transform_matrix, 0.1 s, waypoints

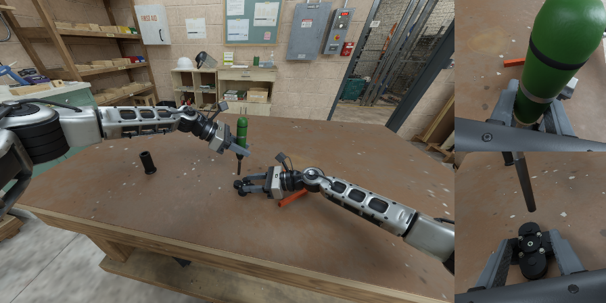R 521 -41 32, 25 88 -40, 96 -27 0, 50. L 543 -23 165, 6 -86 -51, -100 -7 -1, 32. Base. Camera 127 6 443, 82 6 -57, 8 -100 0
right matrix: 0.106 0.962 0.251 0.521 0.385 -0.272 0.882 -0.041 0.917 0.003 -0.399 0.032; gripper: 0.050
left matrix: 0.028 -0.998 0.061 0.543 -0.505 -0.067 -0.860 -0.023 0.863 -0.007 -0.506 0.165; gripper: 0.032
base: 0.000 0.000 0.000

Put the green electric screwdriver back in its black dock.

right matrix: 0.111 0.963 0.247 0.519 0.410 -0.271 0.871 -0.042 0.905 0.005 -0.425 0.026
left matrix: 0.074 -0.990 0.124 0.556 -0.500 -0.144 -0.854 0.039 0.863 0.001 -0.506 0.179; gripper: 0.021
